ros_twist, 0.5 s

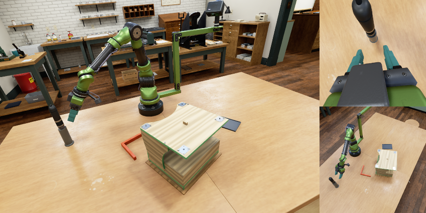R 135 -437 929, -9 -53 -84, -98 19 -1, 58. Camera 957 -238 1350, -83 26 -50, 35 93 -9

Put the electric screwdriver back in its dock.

twist: {linear: {x: 0.001, y: 0.007, z: 0.004}, angular: {x: 0.00, y: 0.02, z: 0.00}}
gripper: {position: 0.058}
